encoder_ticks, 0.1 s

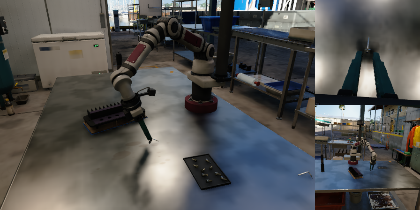R joints -31 59 69 -16 84 0, 355 252 41, -34 -4 -94, -5 100 -3, 21. Camera 518 965 480, -25 -88 -40, -96 29 -2
1695,2719,2836,1870,2999,2054,21

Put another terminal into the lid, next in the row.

1707,2721,2853,1905,2968,2065,21
